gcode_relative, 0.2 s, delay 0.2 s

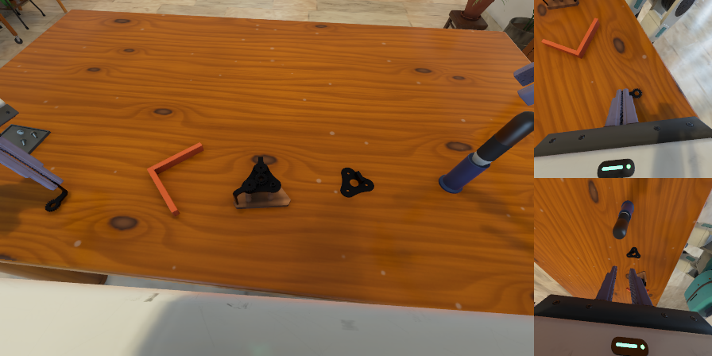R 435 -322 260, 19 46 -87, -96 27 -6, 28. L 370 455 44, -18 -47 -87, -94 34 1, 3. Base. Head 4 57. Camera 140 5 455, 54 3 -84, 6 -100 0

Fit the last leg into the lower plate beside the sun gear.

T2 G91 G1 X0.0 Y0.0 Z15.8 A0.0 B0.0 C0.0 S0.0
